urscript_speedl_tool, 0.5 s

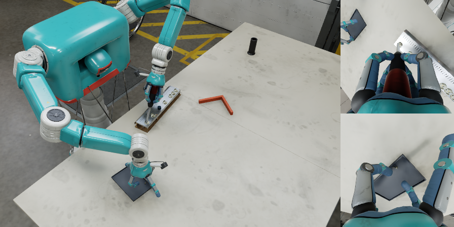R -107 1064 707, -1 100 0, -73 0 -69, 30, tips 0 -22 111, 96 0 108, 0 22 111, -96 0 109. L -79 941 1051, -23 89 -39, -79 6 61, 22, tips 0 19 121, 18 0 122, 0 -17 121, -18 0 121. Base. Camera 1091, 0 70 71, 100 0 0

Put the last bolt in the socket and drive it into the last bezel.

speedl(in_tool([0.004, -0.002, 0.003, 0.00, -0.01, 0.03]), a=5) # right
rq_move(194) # right
set_thumb([0.000, 0.000, 0.000]) # right
set_index([0.000, 0.000, 0.000]) # right
set_middle([0.000, 0.000, 0.000]) # right
set_ring([0.000, 0.000, 0.000]) # right
speedl(in_tool([0.007, -0.016, -0.067, -0.03, 0.04, -0.01]), a=5) # left
rq_move(240) # left
set_thumb([0.000, 0.000, 0.000]) # left
set_index([0.000, 0.000, 0.000]) # left
set_middle([0.000, 0.000, 0.000]) # left
set_ring([0.000, 0.000, 0.000]) # left
set_base([0.000, 0.000, 0.000])
